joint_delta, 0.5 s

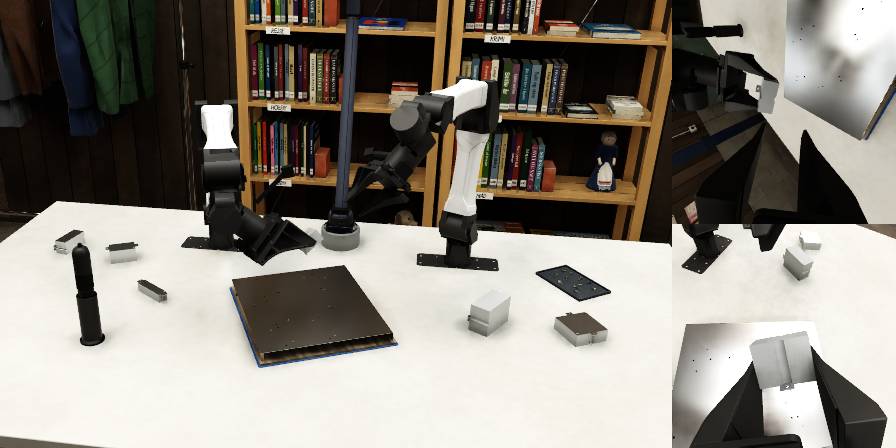R joints 18 29 75 68 39 78, 401 -18 191, -15 77 -62, 86 42 30, 53. L joints 25 -11 101 46 71 53, 341 72 248, 47 -57 -68, -15 70 -70, 40. Camera 1689 208 791, -91 -12 -40, -14 99 2

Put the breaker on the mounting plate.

R577527465464435601490
